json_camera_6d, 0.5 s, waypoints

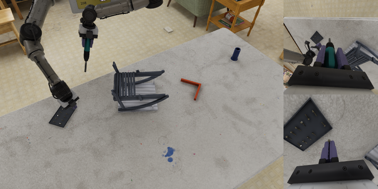R -387 63 1247, 9 50 86, 68 -66 31, 2. L -305 -281 1231, -24 77 59, 92 -2 40, 30. Base. Camera 1064, -2 -64 -77
{"right": {"position": [-0.387, 0.063, 1.247], "rotation": [-0.723, -0.562, 0.401, 0.685, -0.658, 0.313], "gripper": 0.002}, "left": {"position": [-0.305, -0.281, 1.231], "rotation": [-0.316, -0.640, 0.700, 0.917, -0.017, 0.398], "gripper": 0.030}, "base": [0.000, 0.000, 0.000]}

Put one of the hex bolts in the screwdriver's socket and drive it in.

{"right": {"position": [-0.361, 0.022, 1.252], "rotation": [-0.279, -0.926, 0.253, 0.951, -0.303, -0.062], "gripper": 0.003}, "left": {"position": [-0.304, -0.282, 1.229], "rotation": [-0.316, -0.638, 0.702, 0.917, -0.015, 0.399], "gripper": 0.000}, "base": [0.000, 0.000, 0.000]}
